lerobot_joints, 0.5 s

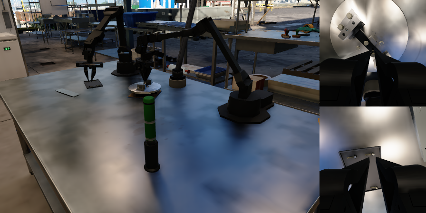R joints 24 6 119 -6 50 136, 393 -340 48, 13 -4 -99, 94 -31 13, 12. L joints 72 36 63 2 81 60, 215 -24 83, -3 0 -100, -20 -98 0, 8. Camera 915 945 438, -58 -71 -40, -77 64 -3
{"right_j1.pos": 24.1, "right_j2.pos": 5.8, "right_j3.pos": 118.8, "right_j4.pos": -6.3, "right_j5.pos": 49.7, "right_j6.pos": 136.0, "right_grip.pos": 18, "left_j1.pos": 71.9, "left_j2.pos": 36.0, "left_j3.pos": 63.5, "left_j4.pos": 1.5, "left_j5.pos": 81.2, "left_j6.pos": 60.2, "left_grip.pos": 13}

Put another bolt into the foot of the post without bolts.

{"right_j1.pos": 24.1, "right_j2.pos": 5.5, "right_j3.pos": 119.4, "right_j4.pos": -7.2, "right_j5.pos": 49.2, "right_j6.pos": 136.5, "right_grip.pos": 18, "left_j1.pos": 71.9, "left_j2.pos": 36.0, "left_j3.pos": 63.6, "left_j4.pos": 1.6, "left_j5.pos": 81.1, "left_j6.pos": 60.2, "left_grip.pos": 0}
